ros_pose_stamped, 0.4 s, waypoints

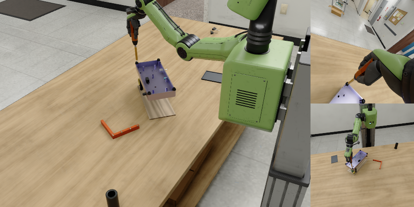R 692 -406 299, 1 2 -100, 81 -58 0, 20, tips 15 28 124, 24 62 125, 6 65 124, -10 43 56. Base. Camera -69 862 937, 38 -72 -58, -90 -44 -4
pose: {position: {x: 0.6924, y: -0.4057, z: 0.2995}, orientation: {x: -0.889, y: -0.457, z: -0.011, w: 0.005}}
gripper: {position: 0.0200}
thumb: {thumb_x: 0.0154, thumb_y: 0.0284, thumb_z: 0.1245}
index: {index_x: 0.0242, index_y: 0.0619, index_z: 0.1249}
middle: {middle_x: 0.0057, middle_y: 0.0650, middle_z: 0.1243}
ring: {ring_x: -0.0099, ring_y: 0.0427, ring_z: 0.0556}
base: {forward: 0.0000, left: 0.0000, turn_left: 0.000}

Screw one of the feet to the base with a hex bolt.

pose: {position: {x: 0.6919, y: -0.4056, z: 0.3007}, orientation: {x: -0.889, y: -0.457, z: -0.011, w: 0.005}}
gripper: {position: 0.0049}
thumb: {thumb_x: 0.0160, thumb_y: 0.0485, thumb_z: 0.1184}
index: {index_x: 0.0224, index_y: 0.0529, index_z: 0.1219}
middle: {middle_x: 0.0055, middle_y: 0.0549, middle_z: 0.1203}
ring: {ring_x: -0.0099, ring_y: 0.0423, ring_z: 0.0557}
